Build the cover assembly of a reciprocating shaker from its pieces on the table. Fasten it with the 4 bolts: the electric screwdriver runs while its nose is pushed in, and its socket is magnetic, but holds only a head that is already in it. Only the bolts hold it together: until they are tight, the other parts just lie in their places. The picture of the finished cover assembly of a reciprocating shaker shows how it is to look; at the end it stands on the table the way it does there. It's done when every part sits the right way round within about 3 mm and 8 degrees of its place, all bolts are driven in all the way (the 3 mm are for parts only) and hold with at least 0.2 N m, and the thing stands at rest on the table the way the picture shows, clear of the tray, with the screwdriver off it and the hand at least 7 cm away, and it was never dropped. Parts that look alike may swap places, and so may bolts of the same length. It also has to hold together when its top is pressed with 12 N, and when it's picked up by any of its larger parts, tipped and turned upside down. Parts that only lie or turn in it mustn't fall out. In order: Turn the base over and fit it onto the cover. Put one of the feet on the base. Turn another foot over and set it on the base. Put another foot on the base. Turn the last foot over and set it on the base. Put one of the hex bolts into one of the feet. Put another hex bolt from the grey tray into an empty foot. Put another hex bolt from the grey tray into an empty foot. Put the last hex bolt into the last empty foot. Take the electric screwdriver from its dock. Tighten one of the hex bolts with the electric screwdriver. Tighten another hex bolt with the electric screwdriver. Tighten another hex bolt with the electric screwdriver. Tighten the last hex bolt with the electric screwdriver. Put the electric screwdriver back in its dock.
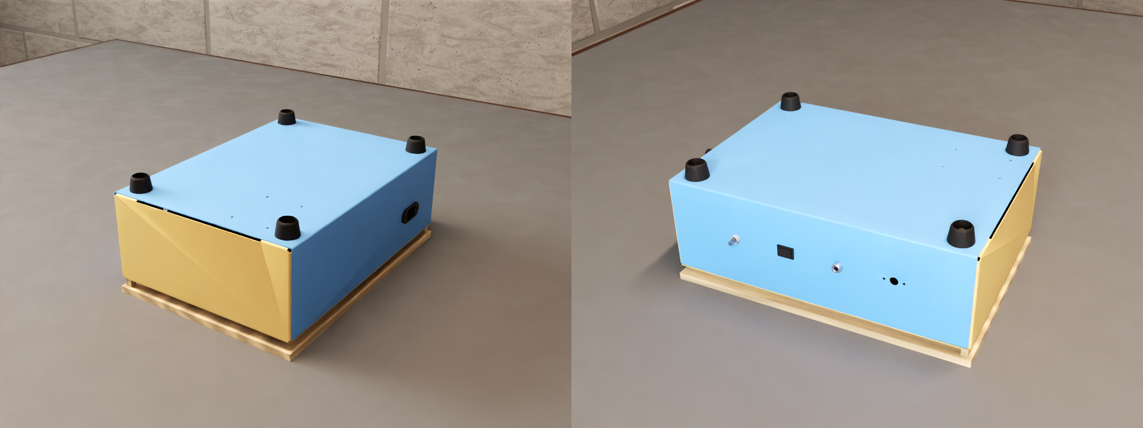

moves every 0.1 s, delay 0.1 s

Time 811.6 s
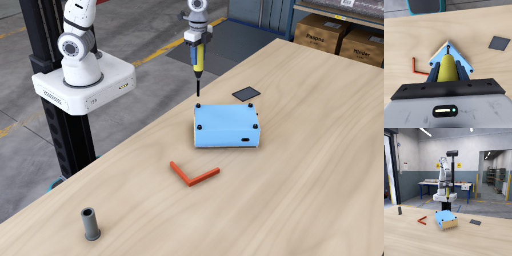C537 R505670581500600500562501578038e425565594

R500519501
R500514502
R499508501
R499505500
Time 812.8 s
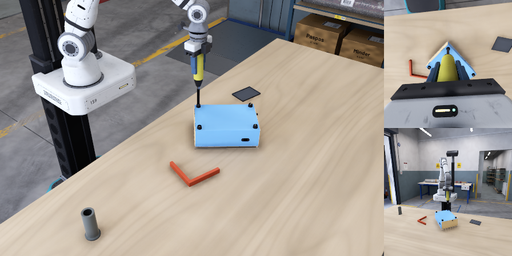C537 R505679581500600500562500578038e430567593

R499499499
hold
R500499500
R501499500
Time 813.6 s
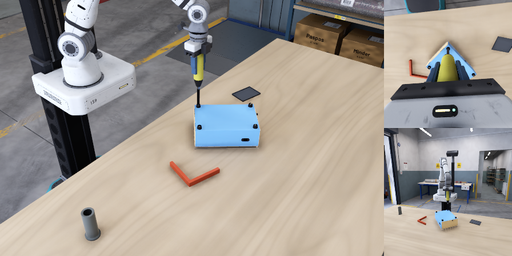C537 R505679581500600500562500578038e430567593

R498498501
R497498500
R498498499
R500498498
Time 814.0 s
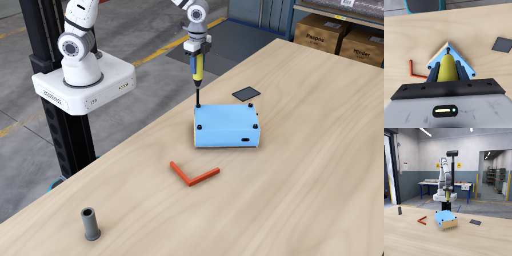C537 R504679581500600500562500579038e429567593

hold
hold
R501499501
hold
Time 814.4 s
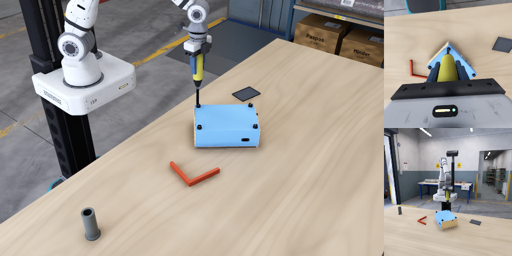C537 R504679581500600500562501578038e429567593

R502499502
hold
R501498501
R501498501
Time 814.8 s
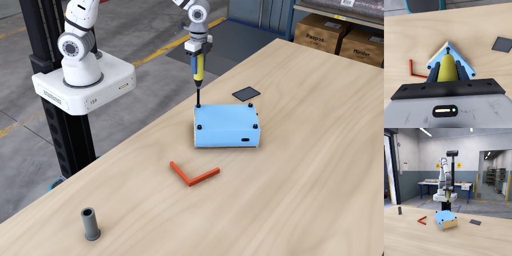C537 R505679582500600500562501578038e430567593

hold
R500499500
R499500500
R499500499
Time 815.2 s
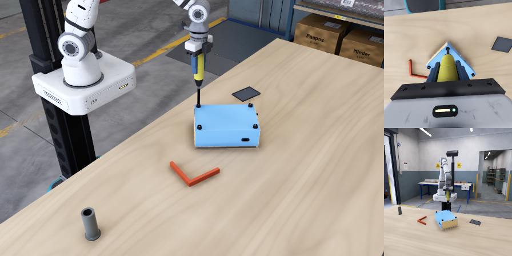C537 R505679582500600500562501579038e430567593

hold
hold
hold
hold
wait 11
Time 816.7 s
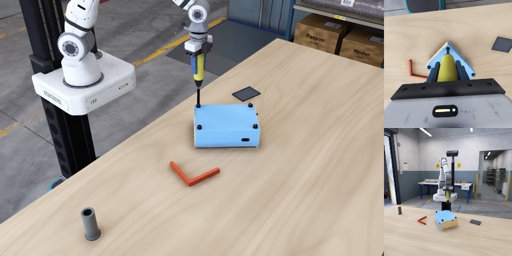C537 R505679581500600500562500578038e430567593

hold
hold
hold
hold
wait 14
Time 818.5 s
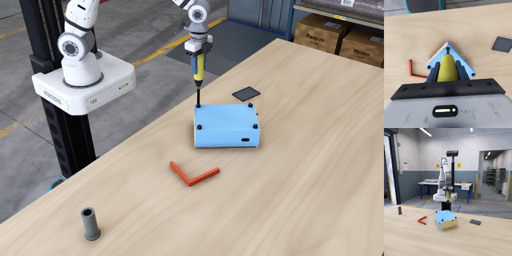C537 R505679581500600500562500578038e430567593

R500499499
hold
R499499498
hold
R499499498
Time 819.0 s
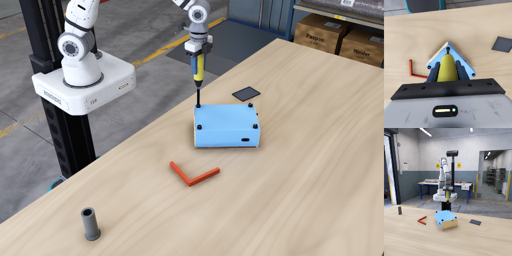C537 R505679581500600500562500579038e430567593

hold
hold
hold
R500499500
R501499500
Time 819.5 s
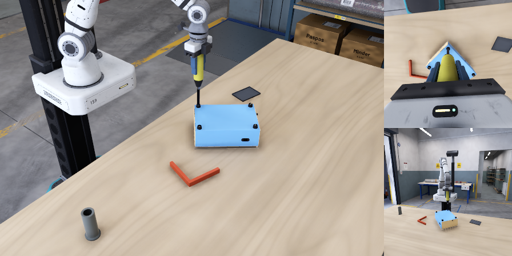C537 R505679581500600501562500579038e430567593

hold
hold
R499499500
hold
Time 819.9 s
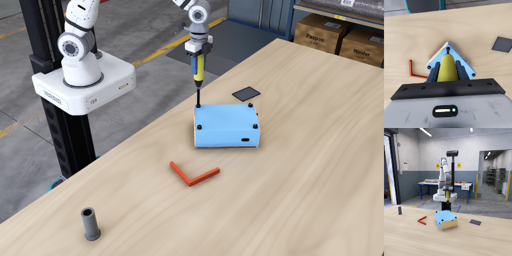C537 R505679581499600500562500578038e430567593

hold
R499499500
R499499499
hold
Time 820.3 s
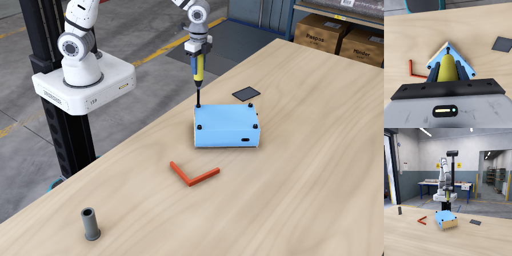C537 R505679581500600500562500578038e430567593

R499499498
R499499498
R500499498
hold
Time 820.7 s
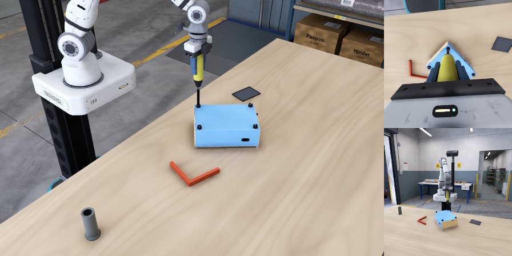C537 R505679581500600501562499579038e430567593

hold
R500499500
R500499501
R501499501
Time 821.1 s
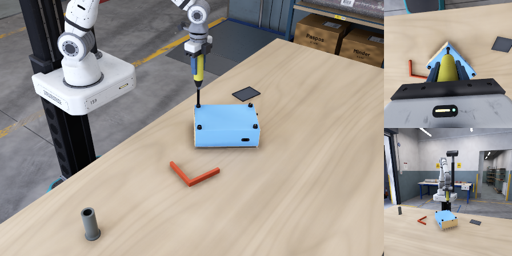C537 R505679581500600501562500578038e430567593

R501499501
R500499502
hold
hold
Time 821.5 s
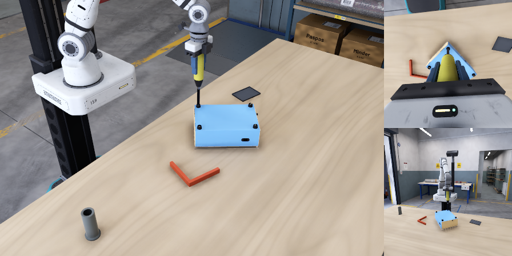C537 R505679581499600500562501578038e430567593

hold
hold
R500499500
hold
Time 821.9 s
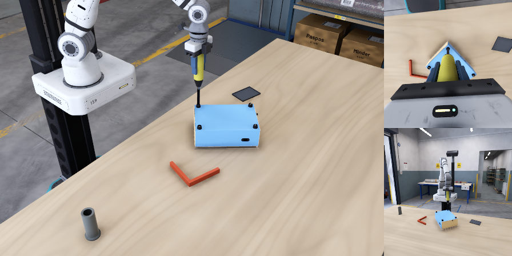C537 R505679581500600500562501579038e430567593

R500499500
hold
hold
hold
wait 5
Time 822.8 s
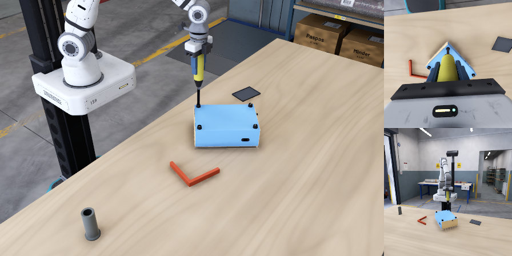C537 R505680581500600500562500578038e430567593

hold
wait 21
R499500500
R499502500
R500504500
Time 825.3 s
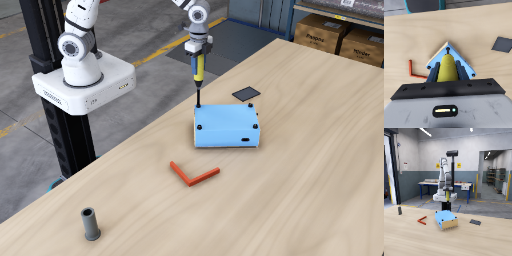C537 R505680581500600500562500578038e430567593

R500504500
R500503500
hold
R500503500
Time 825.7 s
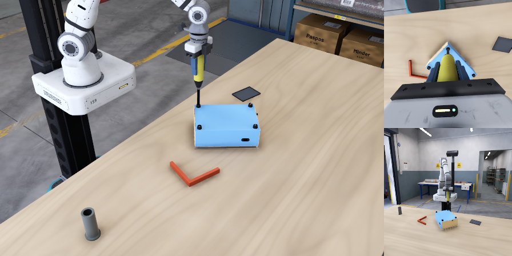C537 R505680581500600500562500578038e431567593

R500504500
hold
hold
hold
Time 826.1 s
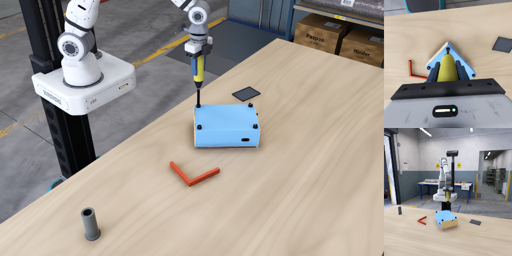C537 R505681581500600500562500579038e431567593

R500503500
R500504500
hold
hold
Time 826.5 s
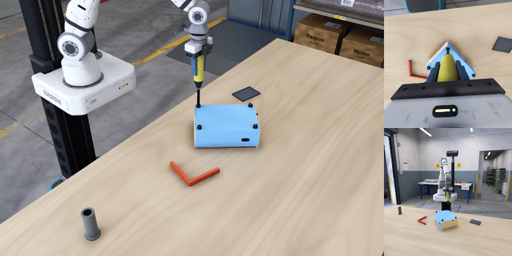C537 R505681581500600500562500579038e431568593

hold
R500504500
hold
hold
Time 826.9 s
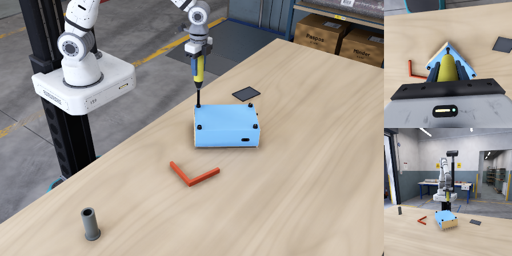C537 R505681581500600500562500579038e431568593

hold
hold
R500504500
hold
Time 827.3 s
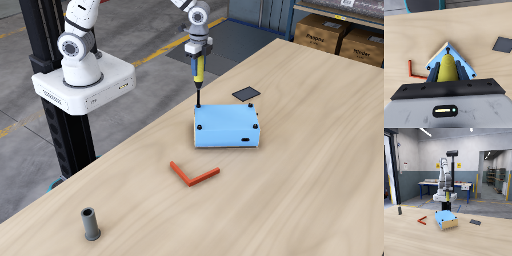C537 R505681581500600500562501579038e431568593

hold
hold
R500504500
hold
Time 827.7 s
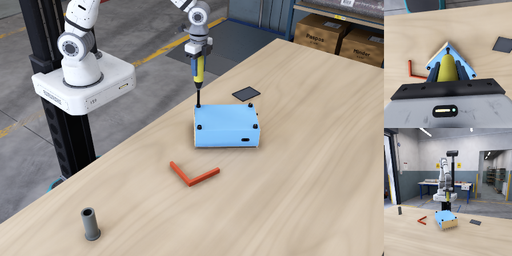C537 R505681581500600500562501579038e431568593

hold
hold
R499504500
hold
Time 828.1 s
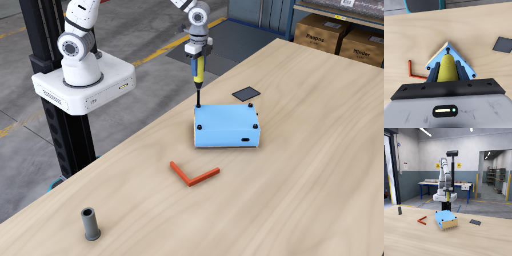C537 R505681581500600500562501579038e431568593

hold
R500504500
hold
hold
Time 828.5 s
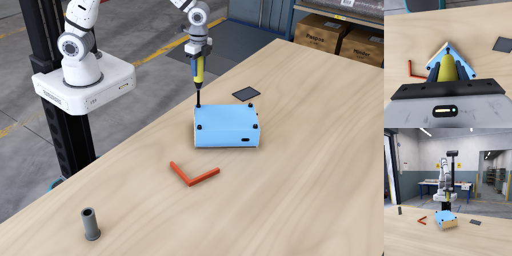C537 R505682581500600500562500579038e431568593

hold
R500504500
hold
hold
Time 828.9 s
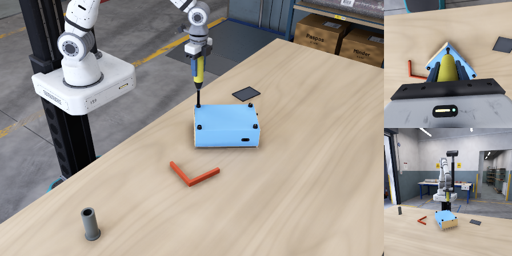C537 R505682582500600500562500579038e431568593

hold
R500504500
hold
hold
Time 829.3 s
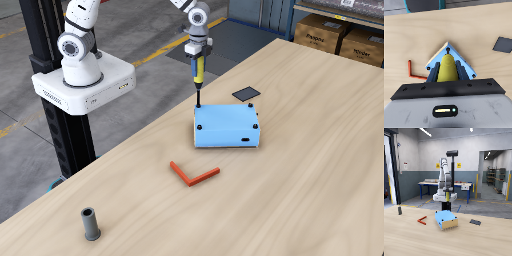C537 R505682581500600500562500579038e432568593

hold
hold
R500504500
hold
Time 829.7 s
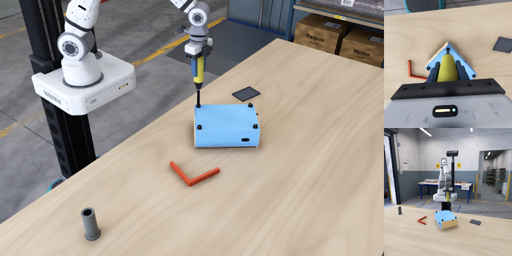C537 R505682581500600500562500579038e432568593

hold
hold
hold
hold
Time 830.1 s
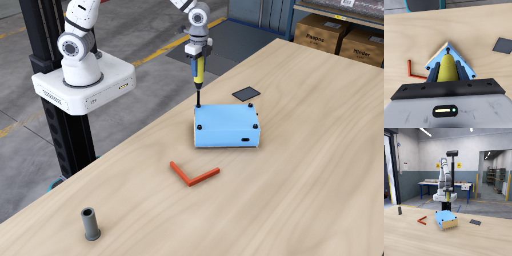C537 R505682581500600500561500579038e432568593

R500504500
hold
hold
hold
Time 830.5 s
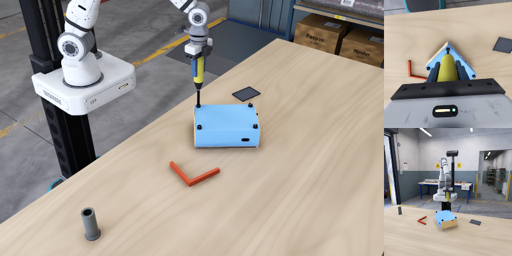C537 R505682581500600500562500579038e432568593

hold
hold
hold
hold
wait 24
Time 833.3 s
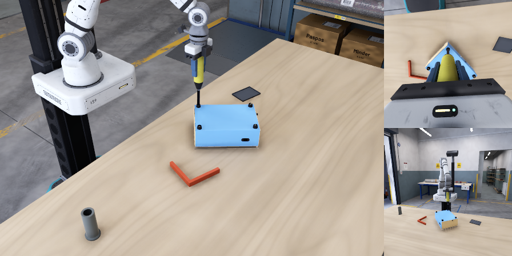C537 R505682581500600500562500579038e432568593

hold
hold
hold
hold
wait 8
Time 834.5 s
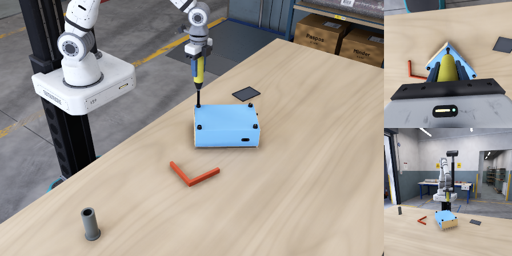C537 R505682581500600500562500579038e432568593

hold
hold
hold
hold
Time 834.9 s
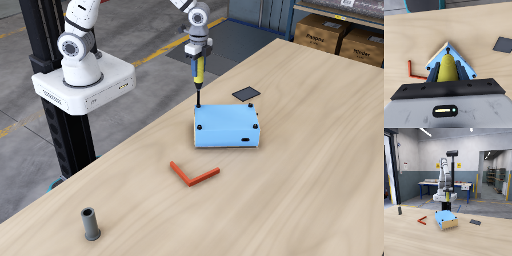C537 R505682581500600500562500579038e432568593

hold
hold
hold
hold
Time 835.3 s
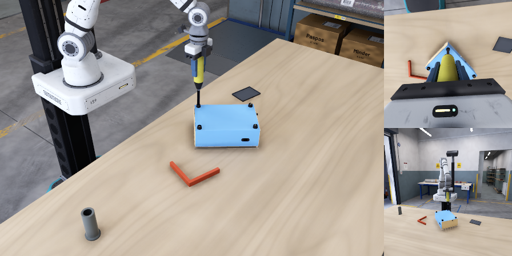C537 R505682581500600500562500579038e432568593

hold
hold
hold
hold
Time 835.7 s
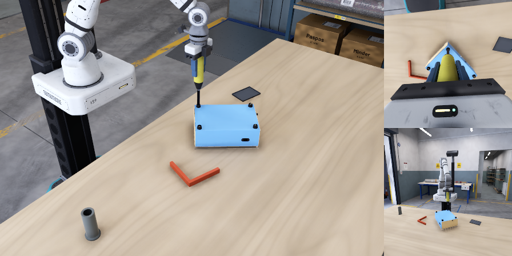C537 R505682581500600500562500579038e432568593

hold
hold
hold
hold
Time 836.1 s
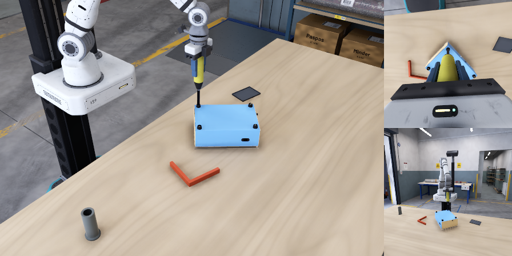C537 R505682581500600500562500579038e432568593

hold
hold
hold
hold
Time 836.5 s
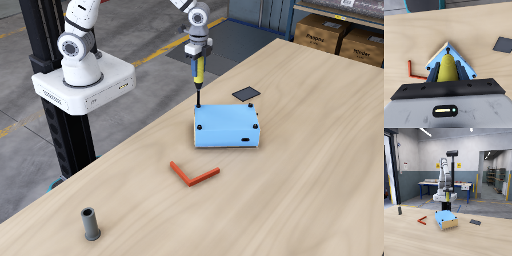C537 R505682581500600500562500579038e432568593

hold
hold
hold
hold
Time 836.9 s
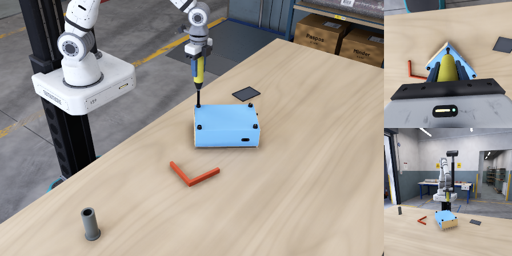C537 R505682581500600500562500579038e432568593

hold
hold
hold
hold
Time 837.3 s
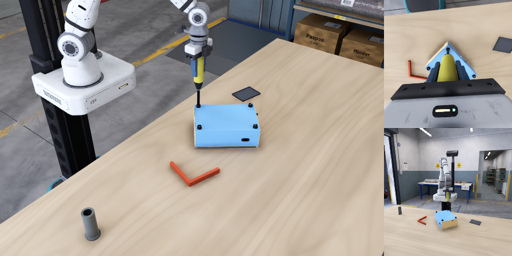C537 R505682581500600500562500579038e432568593

hold
hold
hold
hold
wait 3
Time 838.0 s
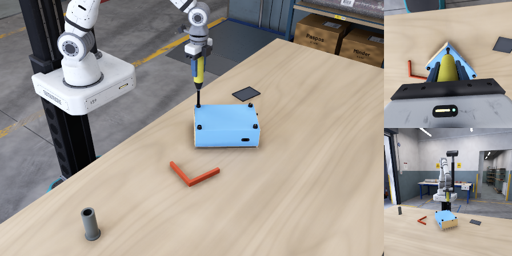C537 R505682581500600500562500579038e432568593

hold
hold
hold
hold
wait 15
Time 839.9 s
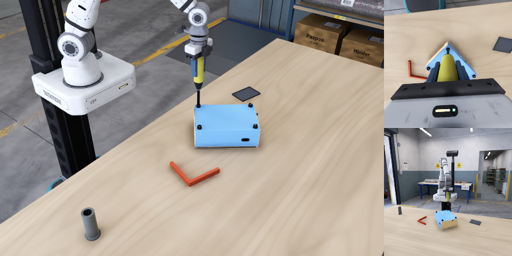C537 R505682581500600500562500579038e432568593

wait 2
R499501500
R499496500
R502487500
R507478500
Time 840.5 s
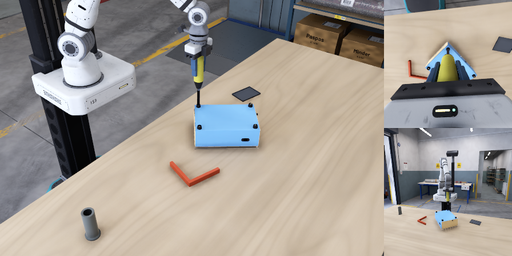C537 R505681581500600500562500579038e431567593

R516467501
R523464501
R534467502
R543472502
